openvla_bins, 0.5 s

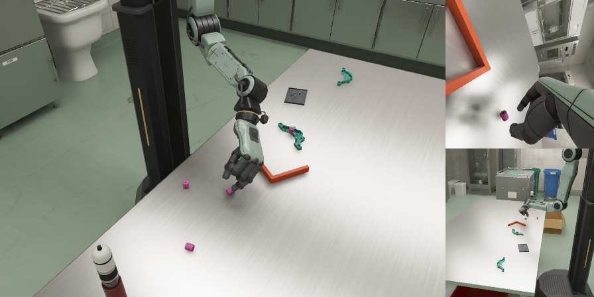R 26 88 1053, -55 79 27, 44 55 -72, 18, tips 19 30 149, 20 82 150, 8 53 89, -14 48 79. Base. Camera 1542, -1 -78 -63

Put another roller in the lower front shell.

130 134 134 105 99 162 40 128 128 128 128 128 128 128 128 128 128 128 128 128 128 128
